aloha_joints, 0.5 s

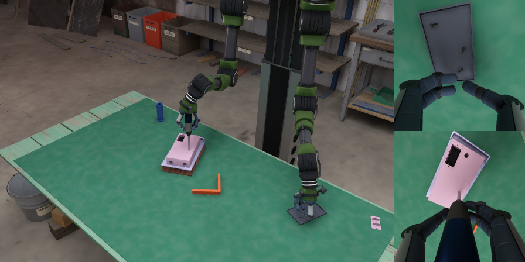R joints -18 4 110 -28 -85 -138, 517 -136 225, 0 0 -100, -87 49 0, 26, tips 0 -25 145, 12 18 146, -12 19 146. L joints 33 9 74 -13 -51 -149, 480 491 44, 0 -13 -99, 54 84 -11, 9, tips 0 14 129, 12 -12 131, -12 -13 131. Torso joints 735. Base. Camera 1633 964 1231, -61 -57 -55, -68 73 -1
[0.584, 0.159, 1.292, -0.230, -0.892, -2.609, 0.07, 0.000, 0.014, 0.129, 0.012, -0.012, 0.131, -0.012, -0.013, 0.131, -0.307, 0.070, 1.917, -0.492, -1.482, -2.401, 0.21, 0.000, -0.025, 0.145, 0.012, 0.018, 0.146, -0.012, 0.019, 0.146, 0.735, 0.000, 0.000, 0.000]

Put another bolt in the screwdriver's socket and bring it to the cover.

[0.585, 0.159, 1.293, -0.230, -0.891, -2.609, 0.07, 0.000, 0.014, 0.129, 0.012, -0.012, 0.131, -0.012, -0.012, 0.131, -0.309, 0.072, 1.925, -0.497, -1.487, -2.404, 0.09, 0.000, -0.004, 0.137, 0.012, 0.000, 0.138, -0.012, 0.003, 0.140, 0.735, 0.000, 0.000, 0.000]
